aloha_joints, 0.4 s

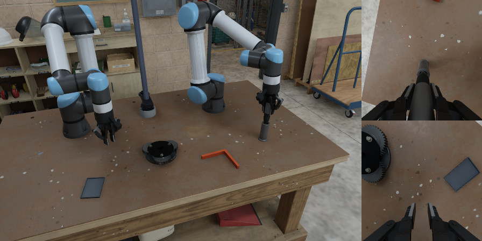R joints 6 -10 129 119 90 -27, 414 -249 150, 0 1 -100, 54 -84 -1, 24. L joints -32 -9 124 118 93 80, 466 526 182, 2 6 -100, -93 -37 -4, 34. Camera 1419 -227 825, -81 25 -52, 30 95 -1
[-0.554, -0.156, 2.163, 2.053, 1.615, 1.395, 0.40, 0.100, -0.172, 2.254, 2.079, 1.567, -0.473, 0.29]

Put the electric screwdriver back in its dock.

[-0.560, -0.149, 2.178, 2.076, 1.615, 1.389, 0.29, 0.100, -0.172, 2.253, 2.079, 1.567, -0.473, 0.29]
